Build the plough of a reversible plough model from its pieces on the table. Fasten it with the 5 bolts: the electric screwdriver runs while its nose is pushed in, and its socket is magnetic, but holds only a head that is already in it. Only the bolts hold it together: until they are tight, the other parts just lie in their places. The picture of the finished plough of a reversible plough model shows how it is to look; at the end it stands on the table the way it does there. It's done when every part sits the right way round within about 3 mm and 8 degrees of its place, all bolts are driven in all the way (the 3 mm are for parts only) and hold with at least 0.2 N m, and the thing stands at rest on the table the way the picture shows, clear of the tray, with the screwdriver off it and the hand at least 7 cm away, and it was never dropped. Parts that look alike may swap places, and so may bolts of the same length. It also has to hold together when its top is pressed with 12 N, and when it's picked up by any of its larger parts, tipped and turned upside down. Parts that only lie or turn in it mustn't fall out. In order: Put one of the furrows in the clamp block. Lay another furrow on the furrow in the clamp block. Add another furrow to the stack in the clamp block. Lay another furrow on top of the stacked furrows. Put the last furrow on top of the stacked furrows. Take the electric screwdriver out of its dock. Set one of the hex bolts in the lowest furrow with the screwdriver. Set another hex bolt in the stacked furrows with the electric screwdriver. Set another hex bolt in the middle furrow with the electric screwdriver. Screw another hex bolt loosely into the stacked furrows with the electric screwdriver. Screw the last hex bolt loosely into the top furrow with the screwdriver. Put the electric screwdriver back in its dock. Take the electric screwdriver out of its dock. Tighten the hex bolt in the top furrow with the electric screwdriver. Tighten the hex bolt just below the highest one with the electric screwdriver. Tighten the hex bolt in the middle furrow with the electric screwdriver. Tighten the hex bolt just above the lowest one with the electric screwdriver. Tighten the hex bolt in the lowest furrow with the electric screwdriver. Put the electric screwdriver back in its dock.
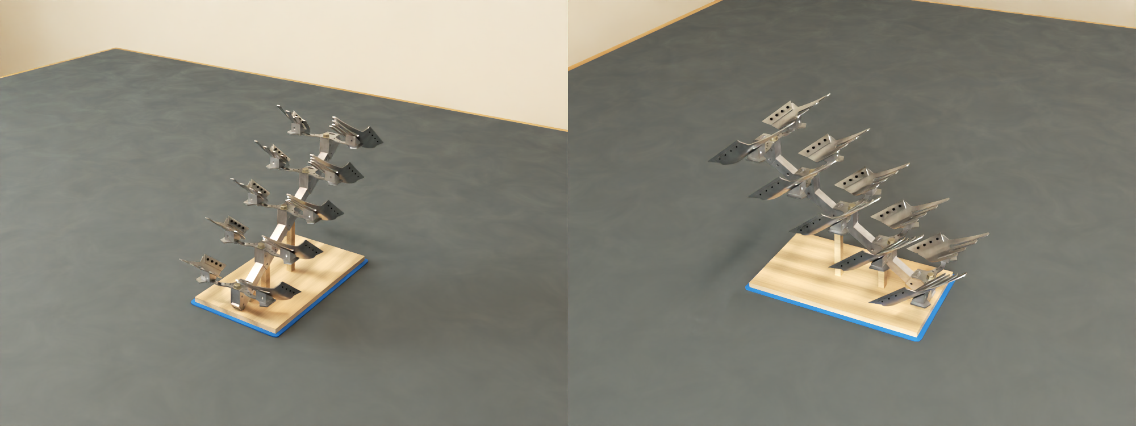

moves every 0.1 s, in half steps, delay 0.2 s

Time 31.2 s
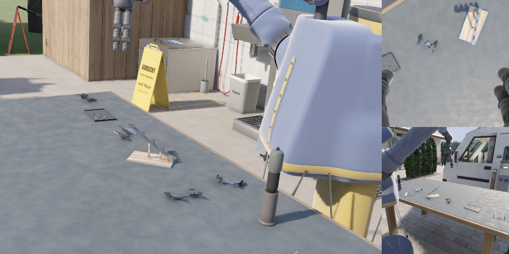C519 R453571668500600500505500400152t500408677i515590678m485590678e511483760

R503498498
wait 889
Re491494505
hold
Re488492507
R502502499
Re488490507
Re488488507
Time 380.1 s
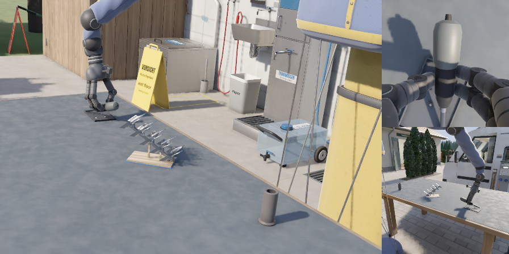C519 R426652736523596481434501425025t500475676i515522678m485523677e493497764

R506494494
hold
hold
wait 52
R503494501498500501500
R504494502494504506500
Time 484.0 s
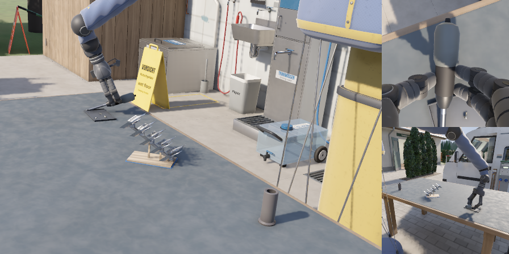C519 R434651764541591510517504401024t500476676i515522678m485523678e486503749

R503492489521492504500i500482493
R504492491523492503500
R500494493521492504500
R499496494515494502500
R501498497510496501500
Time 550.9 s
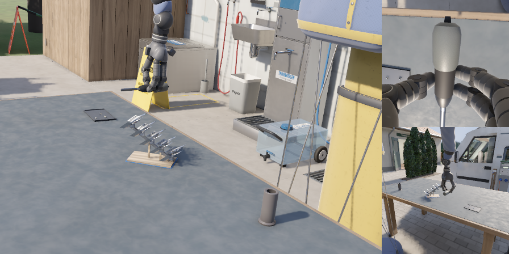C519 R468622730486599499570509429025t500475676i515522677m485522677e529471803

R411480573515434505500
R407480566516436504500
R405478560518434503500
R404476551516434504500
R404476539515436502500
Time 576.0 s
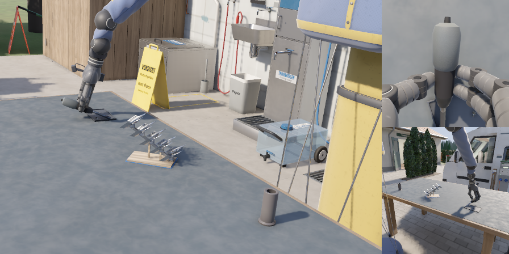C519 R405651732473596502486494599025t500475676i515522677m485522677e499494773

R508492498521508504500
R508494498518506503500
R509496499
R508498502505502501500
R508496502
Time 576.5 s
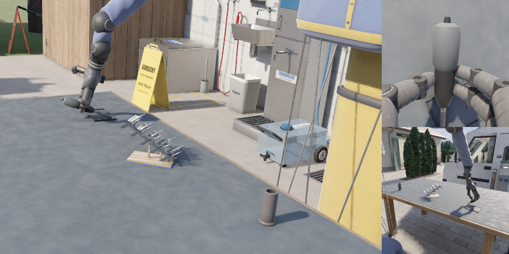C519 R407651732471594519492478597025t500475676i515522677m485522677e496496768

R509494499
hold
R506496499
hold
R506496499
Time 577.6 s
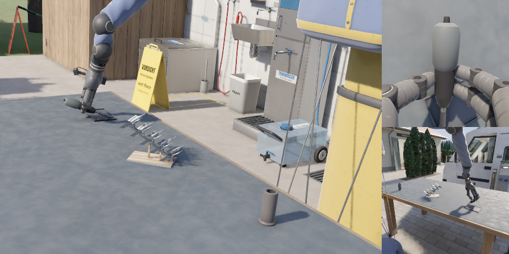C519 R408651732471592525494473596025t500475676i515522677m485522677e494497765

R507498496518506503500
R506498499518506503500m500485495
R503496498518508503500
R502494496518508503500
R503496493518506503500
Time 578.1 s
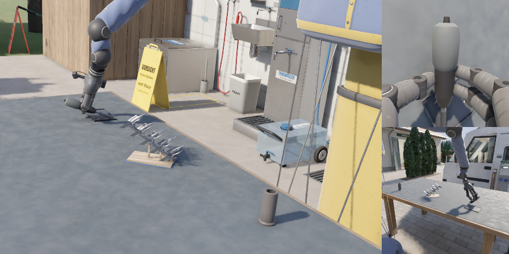C519 R408651732471586541501458591025t500475676i515522677m485522677e489502755

R502496496515506502500
R503494498
R502492499
R500492500501500502500
R496492498
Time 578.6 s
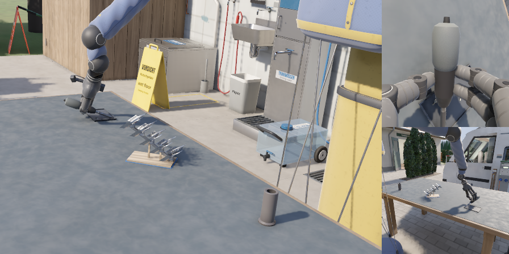C519 R408651731471581552506448585025t500475676i515522677m485522677e486505748

R496490498
R495486496496498500500
R496484498487494498500
R496484500481492495500
R495486503479492496500
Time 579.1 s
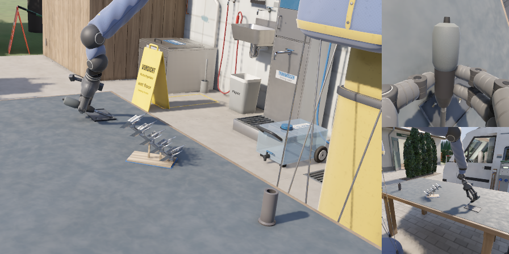C519 R406650731471582549505450586025t500475676i515522677m485522677e487503751

R497490502477492497500
R497490502477492497500
R495490503477492497500
R496492500479492496500
R497490502479492496500
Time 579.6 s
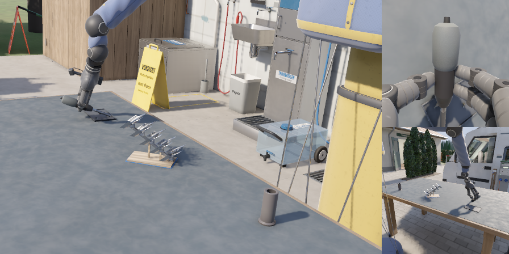C519 R404649731471591530497467594025t500475676i515522677m485522677e493498762

R497490502477492497500
R496490505478492499500
R498492504477492497500
R498490504479492496500
R495490503479492496500
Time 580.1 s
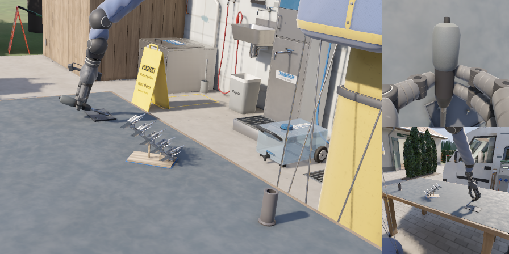C519 R402648731472596510489486598025t500475676i515522677m485522677e498495770

R496492500483494499500
R499492503491496501500
hold
hold
hold
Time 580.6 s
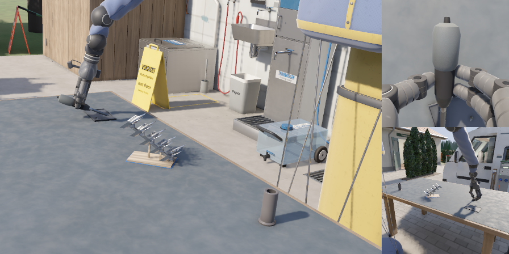C519 R401648732474597496483500599025t500475676i515522677m485522677e500494774

hold
hold
hold
hold
hold
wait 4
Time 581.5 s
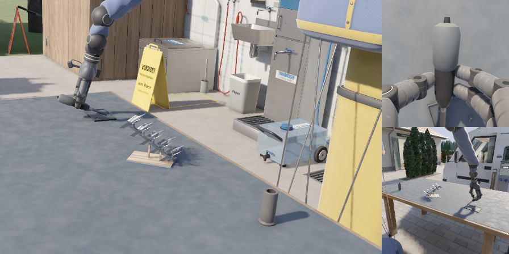C519 R401648732474597496483500599025t500475676i515522677m485522677e500494774

hold
hold
hold
hold
hold
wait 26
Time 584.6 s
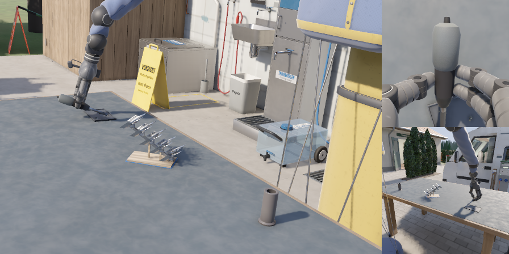C519 R401648732474597496483500599025t500475676i515522677m485522677e500494774

hold
hold
hold
hold
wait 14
R503486498
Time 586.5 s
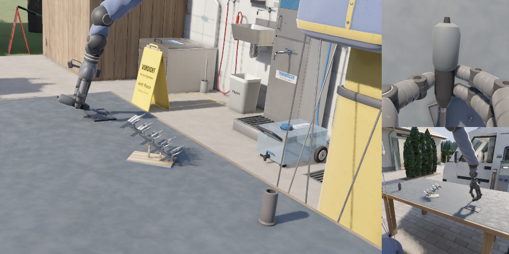C519 R401648732474597496483500599025t500475676i515522677m485522677e500494774

R503470498
R503446501
R503422501
R504402502
R504392500
R503388501499506498500
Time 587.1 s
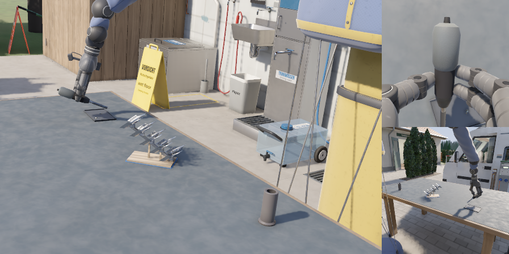C519 R401635732474596496483500599025t500475676i515522677m485522677e504487780

R503388505496514498500
R508404514491528496500
R517432527486548492500
R526464536483560491500
R535488535481566493500
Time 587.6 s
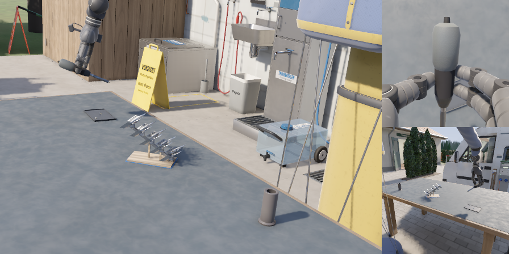C519 R403607735475597495506506600025t500475676i515522677m485522677e511478789

R545502531481566493500
R552508527483566491500
R561510524486566492500
R570512519484566493500
R575512513484566493500
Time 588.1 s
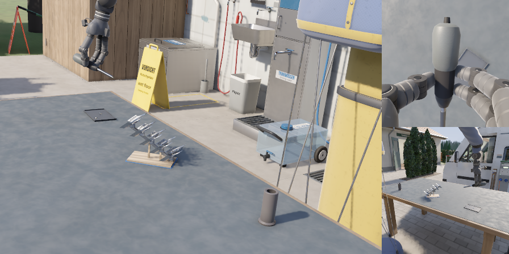C519 R413608743479597494559518579025t500475676i515522677m485522677e519475796

R580512505485564490500
R586512495485564490500
R588514487485566490500
R592512477485566490500e525496518
R593508467486566492500
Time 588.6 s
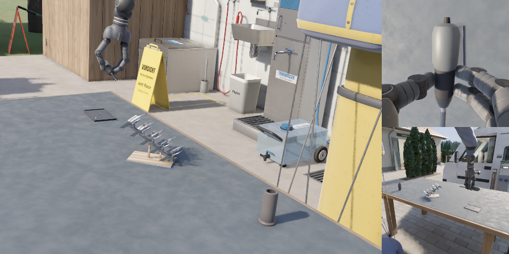C519 R437614744482598493596519519025t500475676i515522677m485522677e529470803

R595508459488566491500
R595506452487566489500
R590504441487566489500
R587502431488566488500
R582500423488566488500
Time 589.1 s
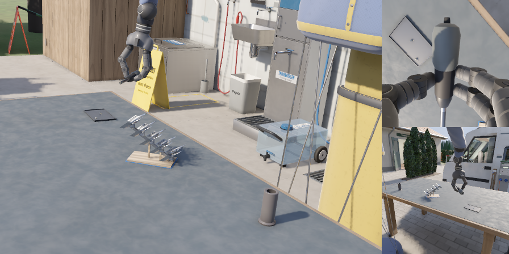C519 R460617733484598492592512462025t500475676i515522677m485522677e534468806

R577498414488566488500
R571494408488566488500
R563490403489566490500
R557490400491566489500e452526463
R546488398490566487500
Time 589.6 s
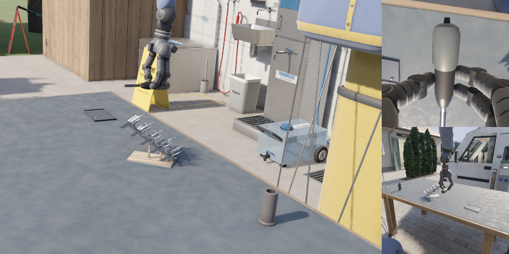C519 R480617710487599490551498414025t500475676i515522677m485522677e527473802

R534486398491564489500e438528448
R529486396493564488500
R523476379490576487500
R517472361491586485500
R505476369493582485500
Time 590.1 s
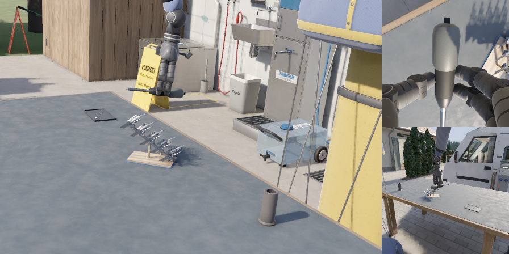C519 R489616686490599489499488401025t500475676i515522677m485522677e511481789

R492480383493576485500
R484482400493570488500
R478482413493568488500
R472480419496568489500
R464482426496566489500e462510437
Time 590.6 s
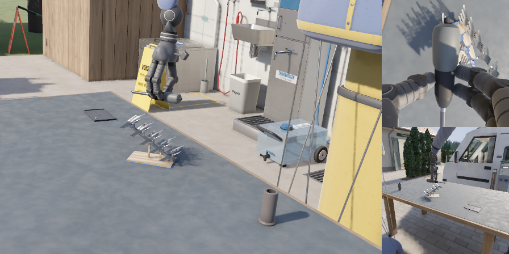C519 R486611652494599487428487432025t500475676i515522677m485523677e492489765

R457484428496566489500
R454484439494566487500
R457480449488564488500
R466468462473558490500
R483458475460546492500e548488583
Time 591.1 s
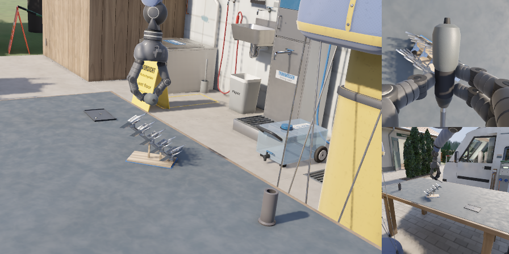C519 R475608635497599485402495483025t500475676i515522677m485523677e484492751

R503450493450526495500
R515448502444510501500
R525452511440504506500
R528452516437500508500
R528458523437498508500
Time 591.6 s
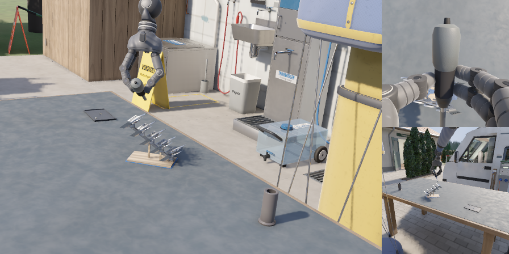C519 R473597630494586449401501513025t500475676i515522677m485523677e502487778

R527464526437500508500
R528472527440500508500
R529480532440500508500
R529488532440500508500
R526510531444500508500
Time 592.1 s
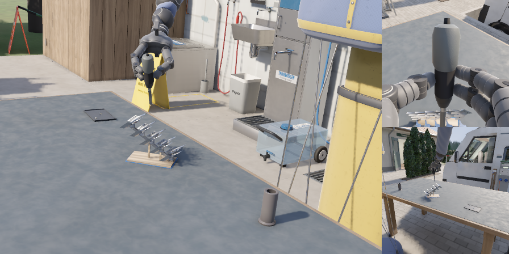C519 R480587635490541409401502512025t500475676i515522677m485522677e518483794

R523538526453500507500
R518556517470502504500e476576463
R512562509486502504500
R507560500
R507560500
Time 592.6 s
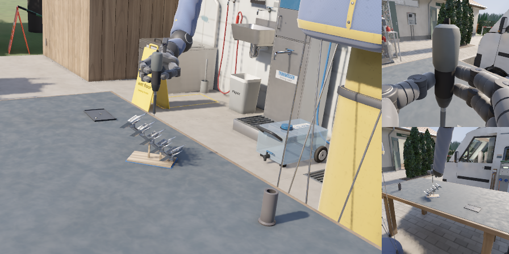C519 R484596641489509401401502511025t500475676i515522677m485522677e515498788

R506550499
R504534500
R503518498
R502504499
hold
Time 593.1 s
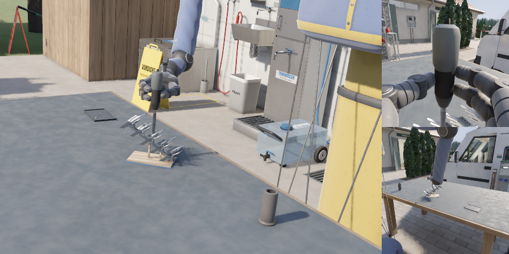C519 R485610640489508401401501511025t500475676i515522677m485522677e513508783

R503496501
hold
hold
hold
hold
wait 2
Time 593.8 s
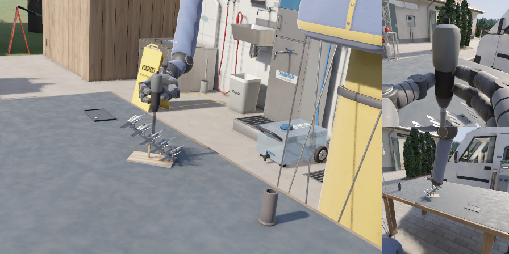C519 R485610640488508401401501512025t500475676i515522677m485522677e513508783

hold
hold
hold
hold
hold
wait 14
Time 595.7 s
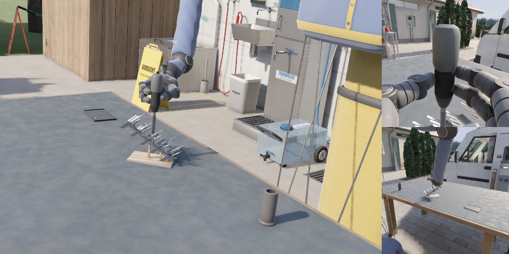C519 R485610640488508401401501512025t500475676i515522677m485522677e513508783

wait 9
Rm500485494
Ri500485494
Ri500485495
hold
hold
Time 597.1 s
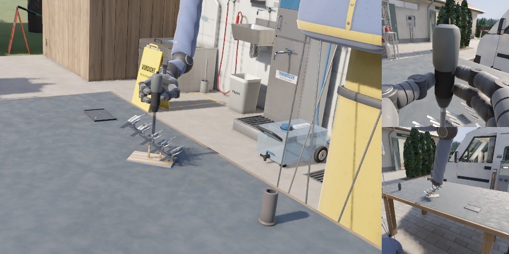C519 R485610640488508401401501512025t500475676i515522677m485522677e513508783

hold
hold
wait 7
Rm500485495
hold
hold
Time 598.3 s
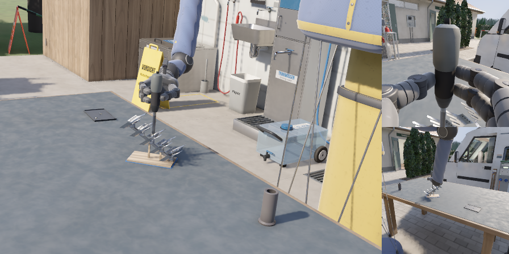C519 R485610640488508401401501512025t500475676i515522678m485522677e513508783

Ri500484494
hold
hold
hold
hold
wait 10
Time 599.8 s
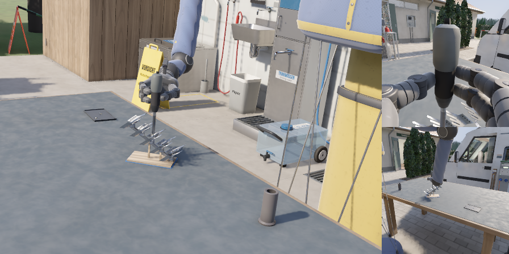C519 R485610640488508401401501512025t500475676i515522678m485523677e513508783

hold
hold
hold
hold
hold
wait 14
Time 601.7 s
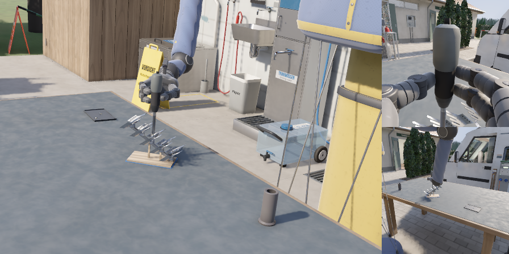C519 R485610640488508401401501512025t500475676i515522678m485523677e513508783

hold
hold
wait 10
R504500500502500499500
R504504502
R504504502
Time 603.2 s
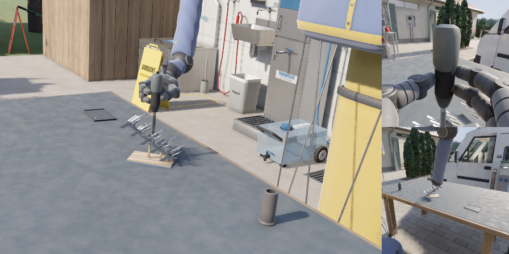C519 R485610640488509401401502512025t500475676i515522678m485523677e513507783

R503506501
R504506500502500499500
R504504500
hold
R503500498
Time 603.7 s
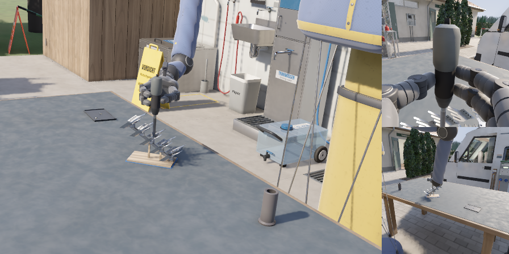C519 R485613641489510401401502512025t500475676i515522678m485523677e513508783

hold
R502500496
R502500499
R503502501
R503504501
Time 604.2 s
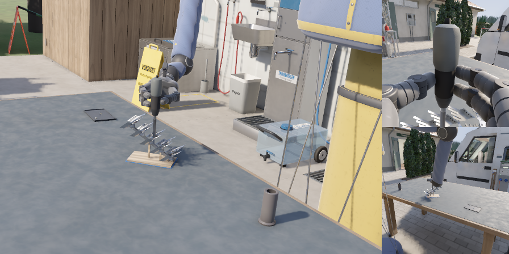C519 R485613641489510401401502512025t500475676i515522678m485523677e513509782

R503506498
R503506498
R503506501
hold
hold
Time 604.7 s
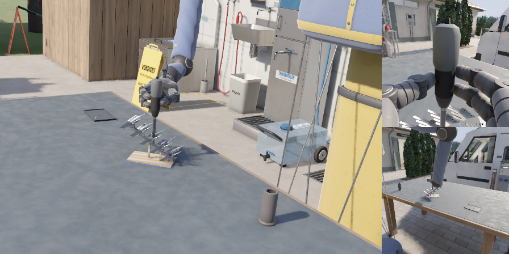C519 R485614640489509401401502512025t500475676i515522678m485523677e513510782

hold
hold
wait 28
R503502501
R503506501
hold
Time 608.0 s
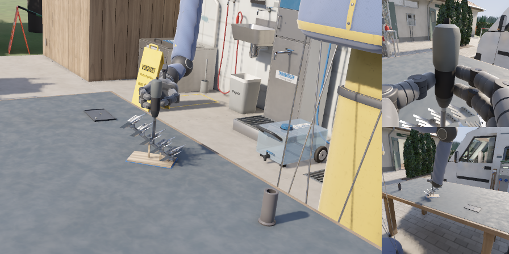C519 R485615641489510401401502512025t500475676i515522678m485523677e513510782

hold
hold
Rt500519493i500483494
hold
hold
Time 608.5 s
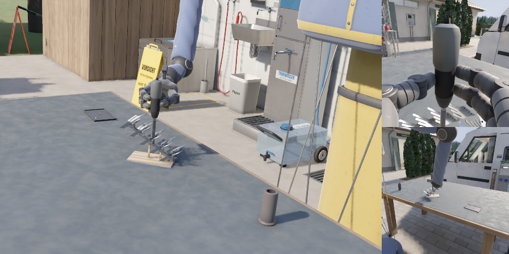C519 R485615641489509401401502512025t500475676i515522678m485523677e513511782

hold
hold
R504498500
R502496499
hold
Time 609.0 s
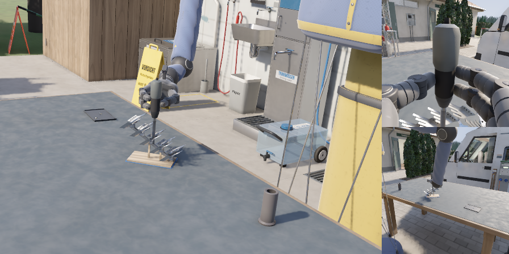C519 R485615641489509401401502512025t500475676i515522678m485523677e513511782

hold
hold
hold
hold
hold
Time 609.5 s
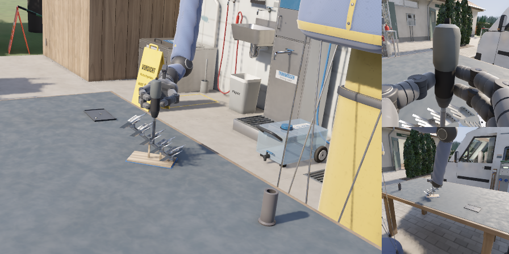C519 R485615641489510401401502512025t500475676i515522678m485523677e513510782

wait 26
R504498500501500502500
R515498498502500511500
R527500495503500521500
R535502495506500529500e498500497
R536502494507500531500
